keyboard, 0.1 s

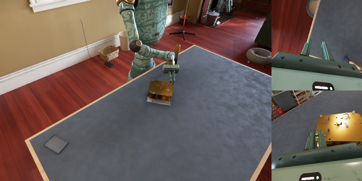R 257 752 925, 0 35 -94, -100 0 0, 11. L 729 424 1402, 31 94 -13, -66 12 -74, 33. Base. Camera 866, 0 68 74, 100 0 0

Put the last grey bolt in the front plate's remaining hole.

R> f1 x11
